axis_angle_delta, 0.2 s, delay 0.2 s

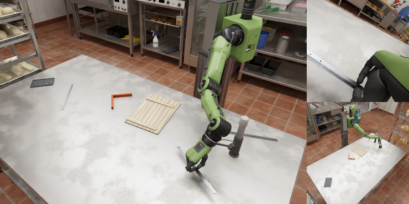R 481 -685 27, 0 -1 -100, -11 -99 1, 3, tips 18 33 107, 19 58 108, 6 44 65, -10 42 57. Base. Camera 916 -1165 845, -69 42 -59, 53 85 0

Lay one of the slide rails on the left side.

position: 0.0 0.0 6.0; rotation: -0.98 0.22 0.02 0.1; gripper: 0.0; thumb: 0.0 0.5 -0.3; index: 0.1 -0.6 -0.3; middle: 0.0 0.1 -0.2; ring: 0.0 0.1 -0.1
base: 0.0 0.0 0.0
